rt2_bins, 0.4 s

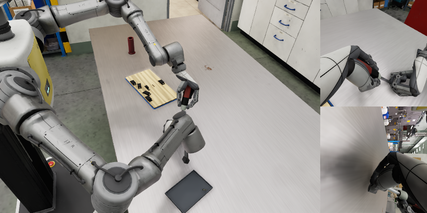R 614 -205 11, 53 52 -67, -70 71 0, 0, tips 19 46 123, 20 57 123, 7 48 70, -11 45 62. L 661 -148 105, -41 -43 -81, -90 35 27, 19, tips 15 -30 134, 26 -65 134, 7 -66 135, -11 -47 60. Base. Camera 327 -848 794, 22 70 -67, 95 -30 0

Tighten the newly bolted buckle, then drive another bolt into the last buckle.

0 128 128 129 128 128 128 255 128 128 128 129 127 127 128 128 128 128 128 128 126 125 124 128 128 128 245 128 128 128 128 128 128 128 128 128 128 128 128 128 128 128
